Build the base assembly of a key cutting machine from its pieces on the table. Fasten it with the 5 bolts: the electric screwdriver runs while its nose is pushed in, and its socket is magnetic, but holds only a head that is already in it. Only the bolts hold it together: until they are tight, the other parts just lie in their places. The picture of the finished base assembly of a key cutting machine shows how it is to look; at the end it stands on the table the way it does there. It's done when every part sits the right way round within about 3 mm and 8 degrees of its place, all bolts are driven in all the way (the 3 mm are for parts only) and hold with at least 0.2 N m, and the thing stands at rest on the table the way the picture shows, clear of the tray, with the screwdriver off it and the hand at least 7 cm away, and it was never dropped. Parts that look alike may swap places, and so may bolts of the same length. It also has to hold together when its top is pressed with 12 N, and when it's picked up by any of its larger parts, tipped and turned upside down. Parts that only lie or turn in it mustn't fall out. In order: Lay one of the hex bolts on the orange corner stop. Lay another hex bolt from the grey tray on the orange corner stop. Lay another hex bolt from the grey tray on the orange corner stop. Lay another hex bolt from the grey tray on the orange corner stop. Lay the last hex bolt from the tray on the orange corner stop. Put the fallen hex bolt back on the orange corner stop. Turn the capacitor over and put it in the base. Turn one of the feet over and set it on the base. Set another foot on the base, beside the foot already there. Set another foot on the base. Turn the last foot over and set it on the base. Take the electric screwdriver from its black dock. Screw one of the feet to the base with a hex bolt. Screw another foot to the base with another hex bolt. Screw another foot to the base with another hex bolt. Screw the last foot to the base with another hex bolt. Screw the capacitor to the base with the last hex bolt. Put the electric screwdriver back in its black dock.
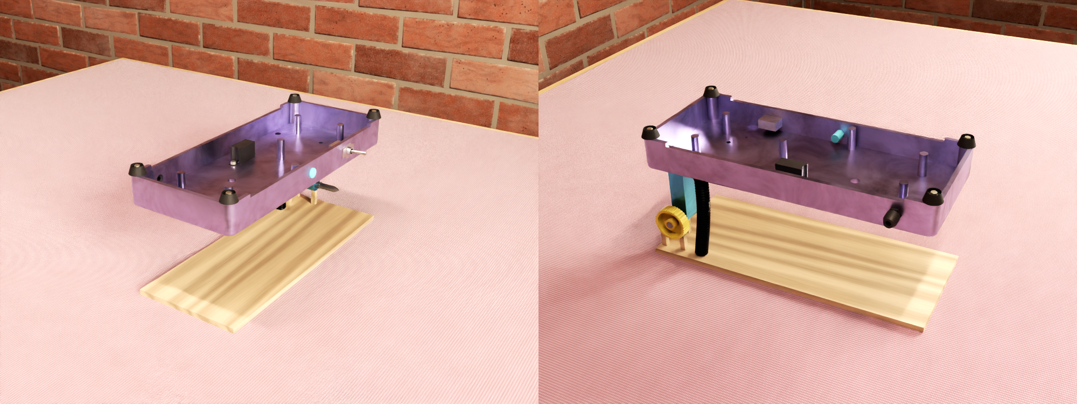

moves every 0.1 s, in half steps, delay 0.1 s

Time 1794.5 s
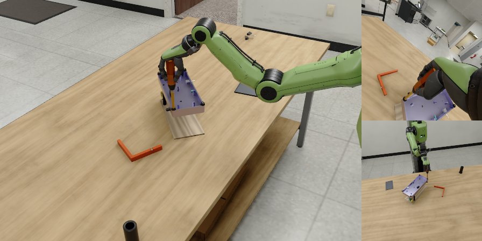C535 R486663543491600502410491543020t516531624i524564625m506568625r490543556e568658517

hold
hold
hold
hold
hold
Rt503528489
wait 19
Rt502528489
hold
hold
Ri498489497
hold
hold
hold
hold
hold
hold
Rt503528489
hold
hold
hold
Ri498488496
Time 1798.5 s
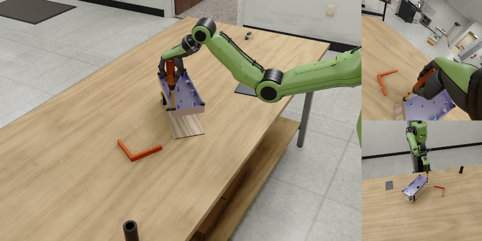C535 R486663543491600502410491543020t515531624i524564625m506568625r490543556e568659517

hold
Rm499480491
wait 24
R500502500498502499500
R501498503497504501500
R501496503497504501500
R501492503497504501500
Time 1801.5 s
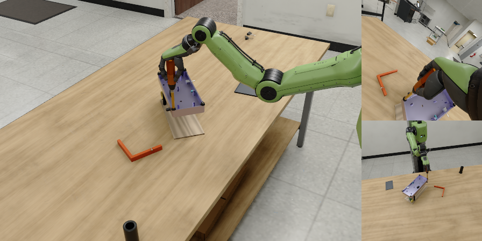C535 R486663544491600501411492544020t515531624i524564625m506568625r490543556e568659517

R502488501
R500482500
R501478498
R501478498
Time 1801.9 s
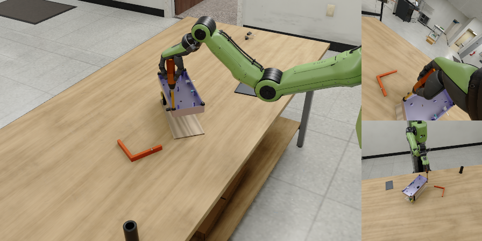C535 R486661544491600500411492546020t515530624i524564625m506567625r490543556e568658518

R503490499
hold
hold
hold
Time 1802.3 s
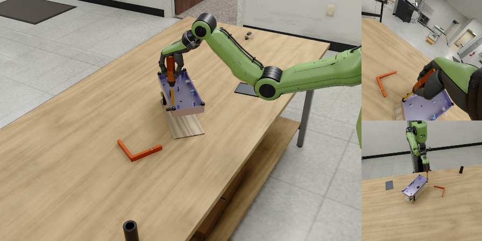C535 R486659544491600500411492546020t515530624i524564625m506567625r490543556e568656518

hold
hold
hold
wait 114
R503488503
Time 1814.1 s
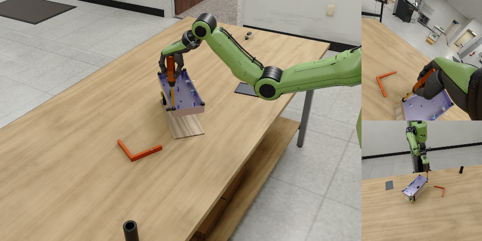C535 R486659544491600500411492546020t515530624i524564625m506567625r490543556e568656518

R509474510503498499500
R521474525508496495500
R536486541513494488500
R549498557516492485500
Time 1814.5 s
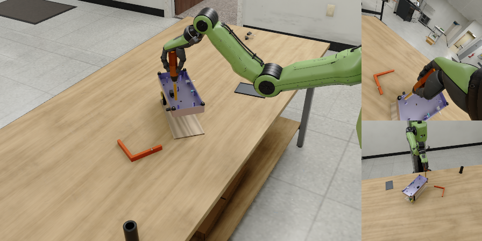C535 R489656548494600504410493544020t515530624i524564625m506567625r490543556e567655520

R557504564520492482500
R561508565520490480500
R563508566521490478500t502528489
R566508563519490477500
